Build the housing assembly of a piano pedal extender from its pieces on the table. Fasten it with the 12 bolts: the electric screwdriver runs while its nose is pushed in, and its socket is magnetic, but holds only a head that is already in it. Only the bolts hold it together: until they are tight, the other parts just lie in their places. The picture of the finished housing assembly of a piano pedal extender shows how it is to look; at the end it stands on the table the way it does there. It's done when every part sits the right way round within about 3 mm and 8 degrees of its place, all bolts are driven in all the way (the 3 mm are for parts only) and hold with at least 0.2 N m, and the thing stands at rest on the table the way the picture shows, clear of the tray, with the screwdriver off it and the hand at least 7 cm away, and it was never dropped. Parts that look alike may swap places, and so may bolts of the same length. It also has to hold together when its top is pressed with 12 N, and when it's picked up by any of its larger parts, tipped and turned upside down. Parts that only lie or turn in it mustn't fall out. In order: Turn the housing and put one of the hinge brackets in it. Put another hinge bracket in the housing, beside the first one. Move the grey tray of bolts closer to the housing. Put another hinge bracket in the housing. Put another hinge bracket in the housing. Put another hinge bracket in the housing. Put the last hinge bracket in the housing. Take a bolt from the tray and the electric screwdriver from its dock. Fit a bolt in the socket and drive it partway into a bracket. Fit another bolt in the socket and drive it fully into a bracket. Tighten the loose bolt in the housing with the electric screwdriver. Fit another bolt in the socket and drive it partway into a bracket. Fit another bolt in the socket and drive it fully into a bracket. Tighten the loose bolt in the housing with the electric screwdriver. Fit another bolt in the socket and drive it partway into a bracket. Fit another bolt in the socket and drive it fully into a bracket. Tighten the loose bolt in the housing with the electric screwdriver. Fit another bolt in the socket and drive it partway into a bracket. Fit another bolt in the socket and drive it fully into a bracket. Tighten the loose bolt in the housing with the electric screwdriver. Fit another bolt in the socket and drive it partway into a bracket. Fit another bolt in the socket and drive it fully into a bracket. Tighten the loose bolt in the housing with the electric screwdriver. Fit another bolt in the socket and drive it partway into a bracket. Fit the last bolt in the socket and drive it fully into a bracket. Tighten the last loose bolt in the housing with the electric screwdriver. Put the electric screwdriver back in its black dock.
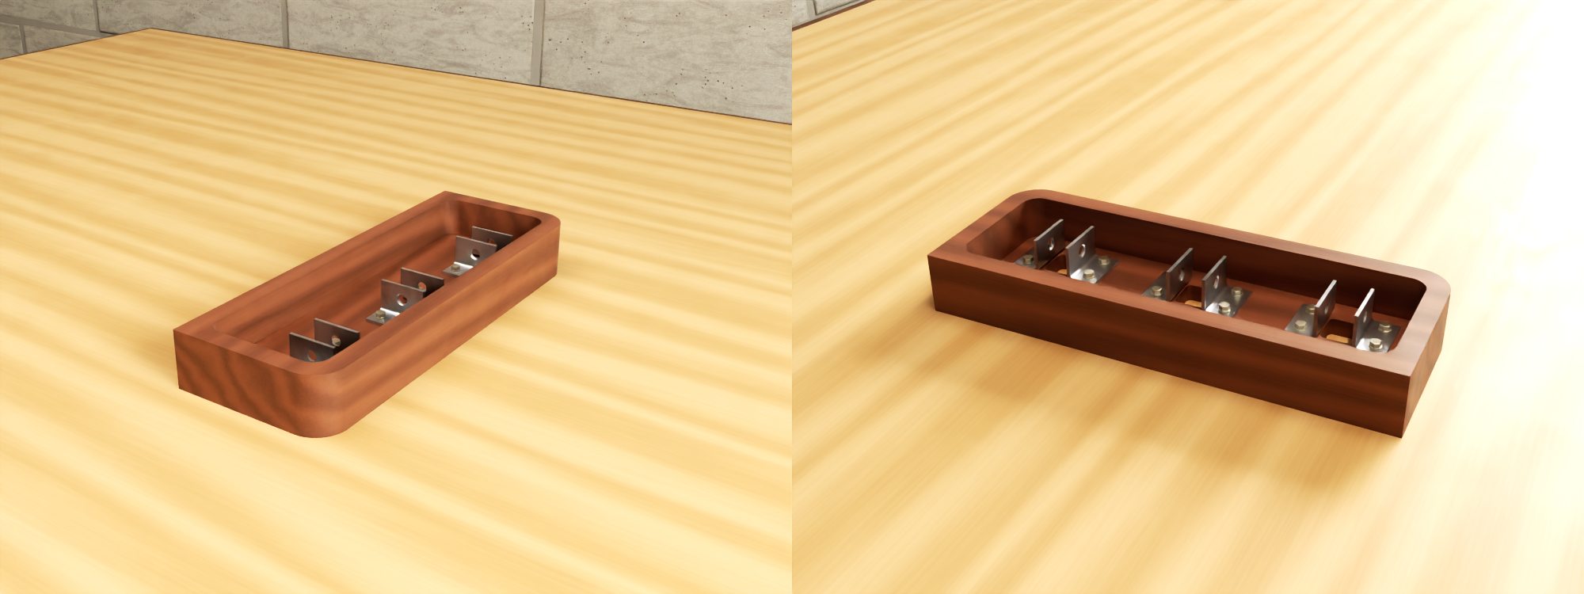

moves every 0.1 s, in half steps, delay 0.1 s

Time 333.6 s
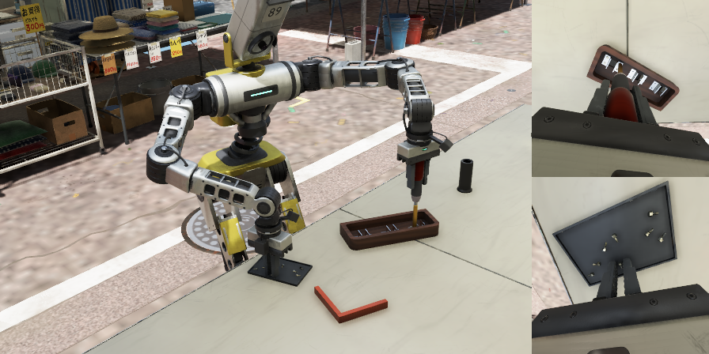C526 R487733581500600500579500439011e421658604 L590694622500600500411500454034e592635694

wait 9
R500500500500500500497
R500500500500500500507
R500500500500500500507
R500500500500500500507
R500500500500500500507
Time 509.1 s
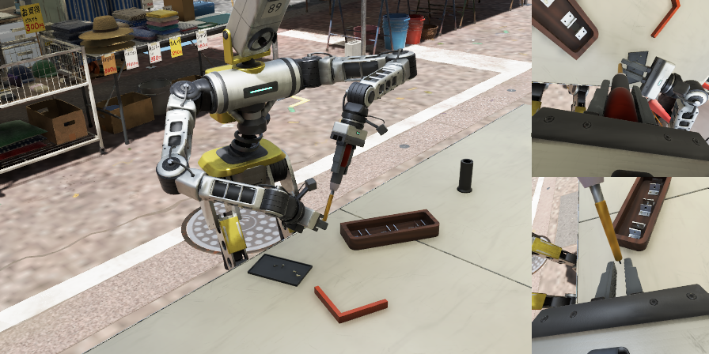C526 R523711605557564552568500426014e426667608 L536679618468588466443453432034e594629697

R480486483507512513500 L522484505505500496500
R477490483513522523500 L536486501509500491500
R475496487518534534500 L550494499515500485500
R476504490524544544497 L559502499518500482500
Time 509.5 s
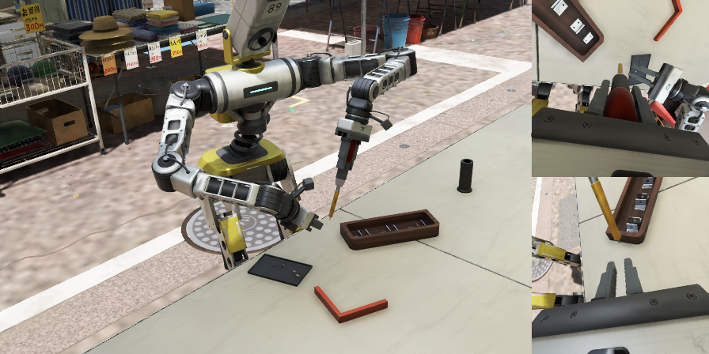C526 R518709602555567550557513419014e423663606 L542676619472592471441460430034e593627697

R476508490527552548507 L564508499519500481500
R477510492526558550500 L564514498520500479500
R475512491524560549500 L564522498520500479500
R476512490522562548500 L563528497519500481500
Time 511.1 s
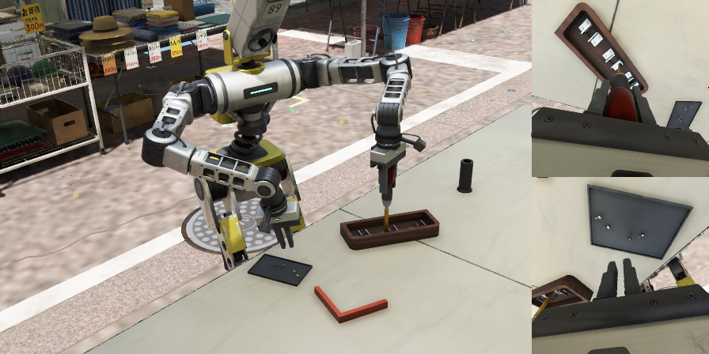C526 R498720594518597516403515519011e421645603 L569694617501600500435500424034e587630687

R476516490497578523500
R478516491495576522500e513486498
R480518492492572519500 Le500498500
R480520494493562514500e509496500
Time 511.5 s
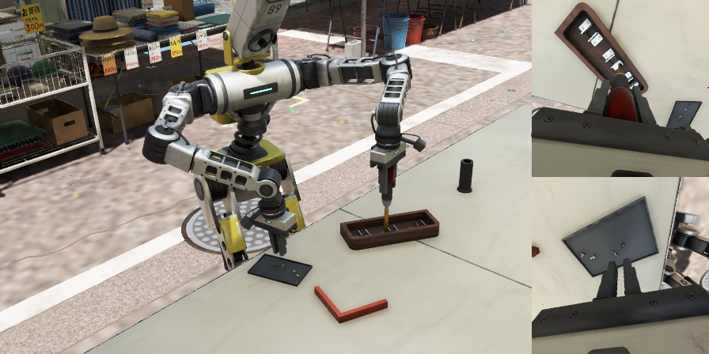C526 R492724591507600506429501570011e422643603 L569694617501600500435500424034e587630687

R487522495495544509500
R490530497497526505500
R496528498498512504500 L500500500
R499520502
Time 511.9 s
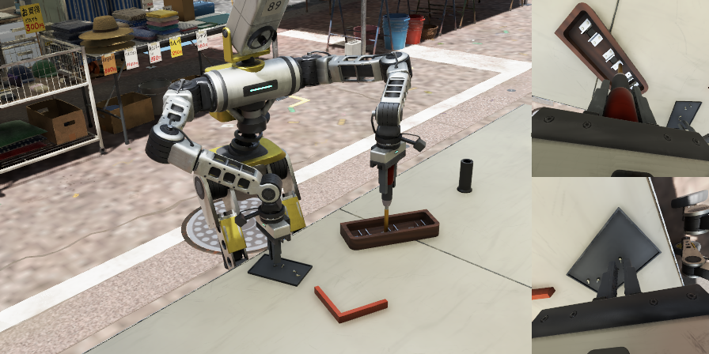C526 R489730590500600501458500591011e425644603 L569694617501600500435500424034e587629687

R499514502
R500510500
R500504500
hold
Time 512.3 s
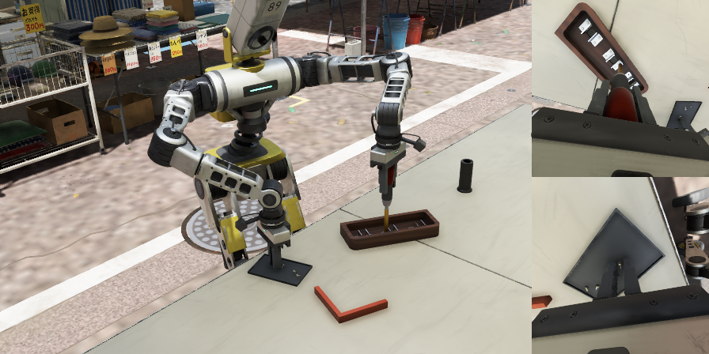C526 R489732590500600500459499591011e426645603 L569693617501600500435500424034e587629687

hold
hold
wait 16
R500500500500500500497
R500500500500500500507
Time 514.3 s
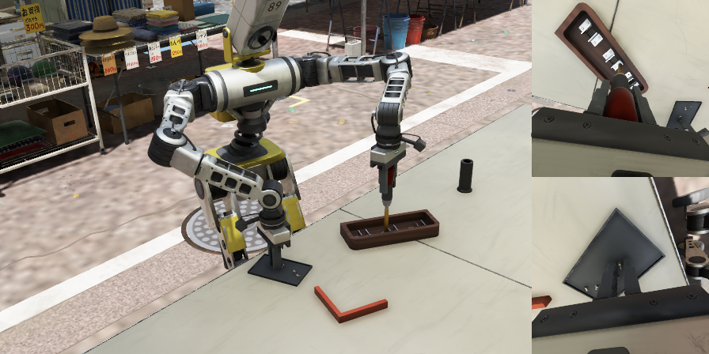C526 R489732590500600500459500591011e425645603 L569693617501600500435500424034e587629687

R500500500500500500497
R499500502498500499497
hold
R500500500500500500500
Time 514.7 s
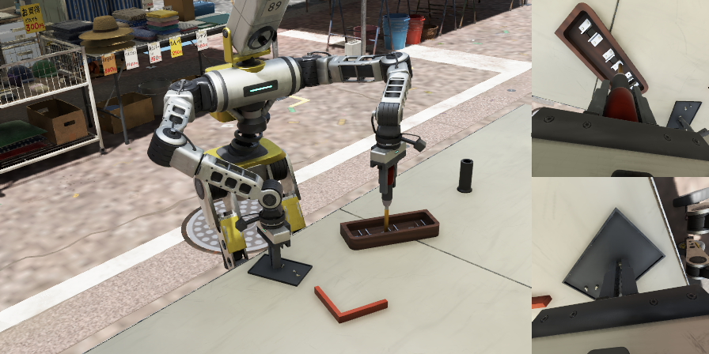C526 R489732590500600500459500591006e425645603 L569693617501600500435500424034e587629687

hold
hold
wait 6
R496500500
R490502502
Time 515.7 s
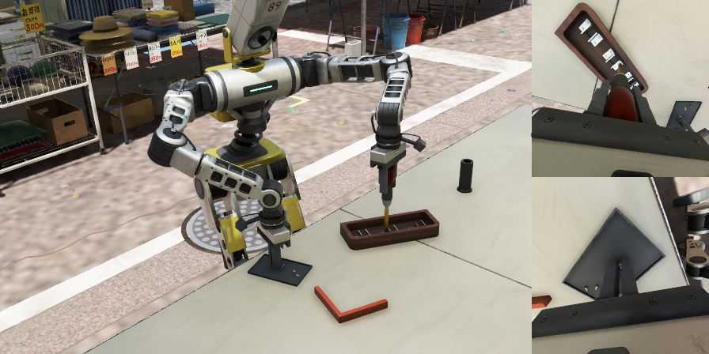C526 R489732590500600500459500591006e425645603 L569693617501600500435500424034e587629687

R486502502
R488502501
R491502500500500500505
hold
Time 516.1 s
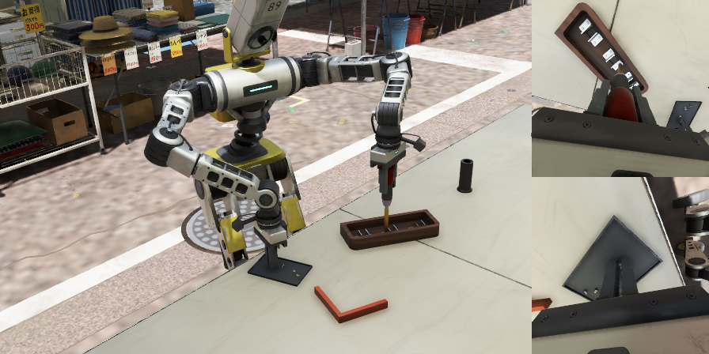C526 R487732591500600500459500591007e423645603 L569693617501600500435500424034e587629687

hold
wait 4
R502500501
R504500502
R507500504
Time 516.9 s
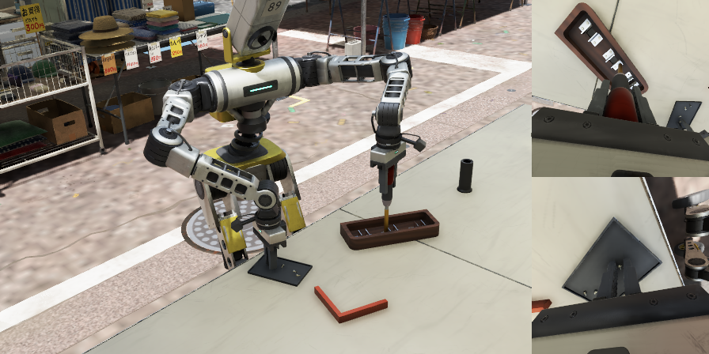C526 R486733591500600500459500591011e423645603 L569693617501600500435500424034e587629687

R510500507
R510502507
R507502504
R504500502
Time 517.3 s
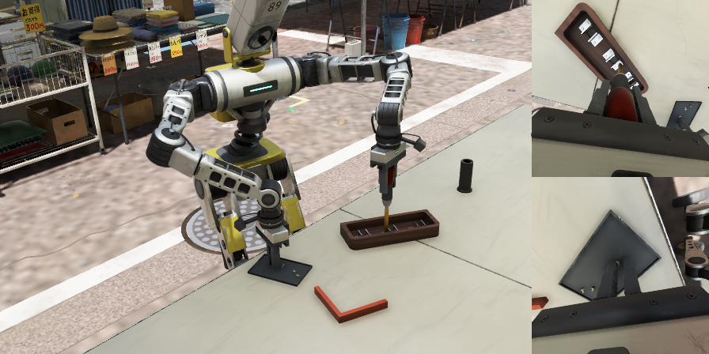C526 R488733592500600500459500591011e424646603 L569693617501600500435500424034e587629687

hold
R500500500
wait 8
R503500499
hold
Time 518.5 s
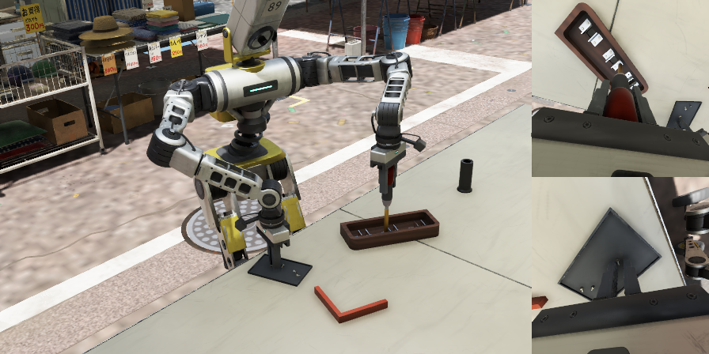C526 R489733592500600500459500591011e425646603 L569693617501600500435500424034e587629687

hold
R502500501500502500497
hold
hold
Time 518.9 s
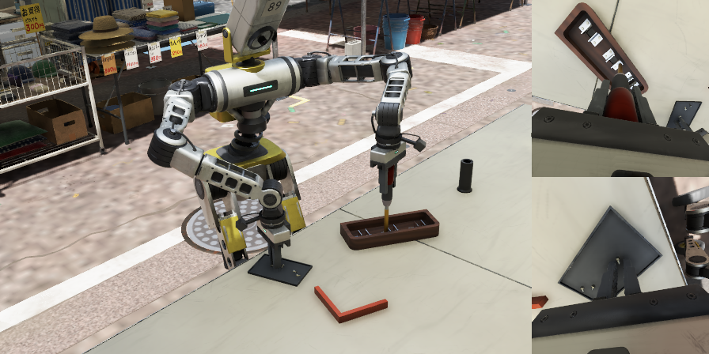C526 R489733592500600500459500591007e425646603 L569693617501600500435500424034e587629687

R500500500500500500497
hold
hold
hold
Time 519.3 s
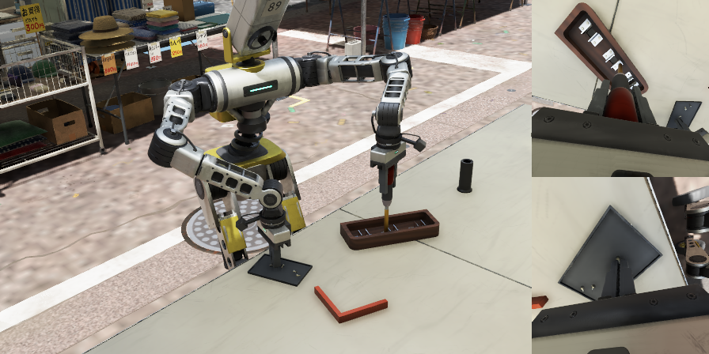C526 R489733592500600500460500591002e425646603 L569693617501600500435500424034e587629687

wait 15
L500500500
L500502500
L500506500
L500508500
L500506500
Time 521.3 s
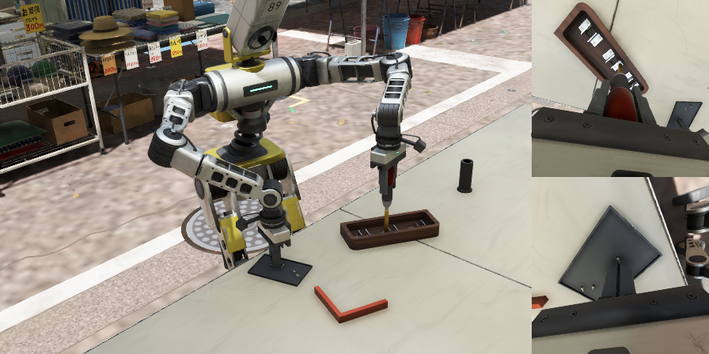C526 R489733592500600500459500591002e425646603 L569694617501600500435500424034e587629687

hold
hold
hold
hold
